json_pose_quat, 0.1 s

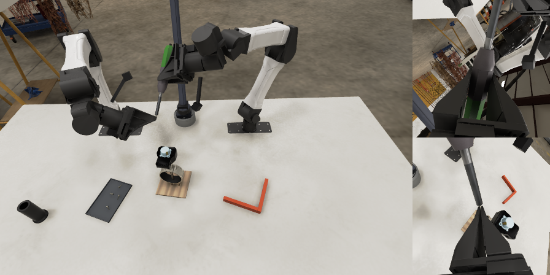R 253 -60 255, -10 80 -60, 68 50 54, 2. L 163 -22 334, -29 -92 -26, 57 -38 73, 30. Camera 752 130 717, -66 -3 -75, 0 100 -3
{"right": {"position": [0.253, -0.060, 0.255], "rotation": [0.206, -0.305, -0.840, -0.398], "gripper": 0.002}, "left": {"position": [0.163, -0.022, 0.334], "rotation": [0.531, 0.775, 0.164, -0.299], "gripper": 0.030}}

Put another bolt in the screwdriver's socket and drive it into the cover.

{"right": {"position": [0.252, -0.060, 0.255], "rotation": [0.198, -0.312, -0.841, -0.394], "gripper": 0.000}, "left": {"rotation": [0.532, 0.775, 0.163, -0.300], "gripper": 0.020}}
